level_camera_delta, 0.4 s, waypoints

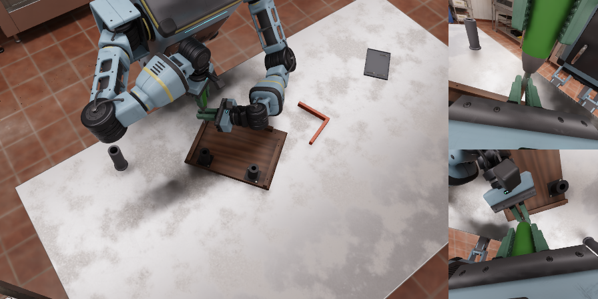R -61 1014 750, 7 100 -1, -42 2 -91, 33. L -73 1114 756, -92 30 25, 25 -2 97, 10. Base. Camera 1961, 1 88 48, 100 -1 0

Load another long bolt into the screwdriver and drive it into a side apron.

R501500500501500499467 L500500499500496500491 B500500500
